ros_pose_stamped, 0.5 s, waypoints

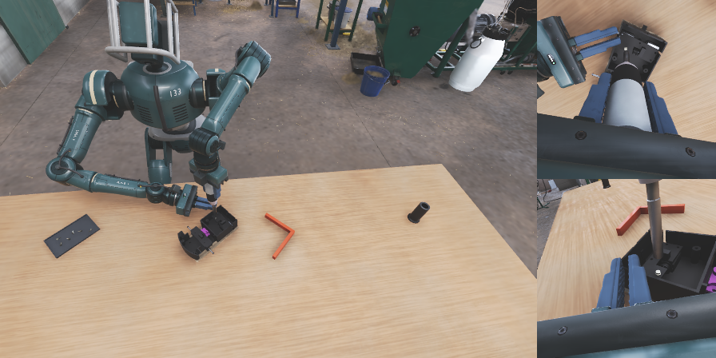R 441 164 67, 24 95 -20, 97 -25 0, 7. L 480 173 203, 0 -1 -100, 68 73 -1, 37. Base. Camera 1007 234 863, -64 15 -75, 15 99 6
right_pose: {position: {x: 0.4412, y: 0.1642, z: 0.0668}, orientation: {x: -0.612, y: -0.476, z: -0.499, w: 0.388}}
right_gripper: {position: 0.0072}
left_pose: {position: {x: 0.4803, y: 0.1726, z: 0.2033}, orientation: {x: 0.367, y: 0.930, z: -0.003, w: 0.000}}
left_gripper: {position: 0.0367}
base: {forward: 0.0000, left: 0.0000, turn_left: 0.000}

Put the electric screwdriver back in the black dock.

right_pose: {position: {x: 0.4414, y: 0.1625, z: 0.0621}, orientation: {x: -0.616, y: -0.477, z: -0.494, w: 0.386}}
right_gripper: {position: 0.0086}
left_pose: {position: {x: 0.4804, y: 0.1726, z: 0.2042}, orientation: {x: 0.368, y: 0.930, z: -0.003, w: 0.000}}
left_gripper: {position: 0.0013}
base: {forward: 0.0000, left: 0.0002, turn_left: 0.000}
